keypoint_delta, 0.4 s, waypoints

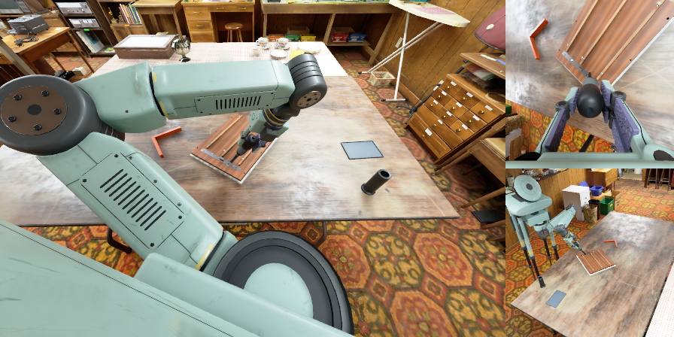R -12 368 373, -43 87 26, 90 40 13, 36. Base. Head 19 53. Camera 1298, 0 80 60, 100 0 0

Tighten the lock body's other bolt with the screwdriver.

R498502501534515503470486493 B500500500 E499500
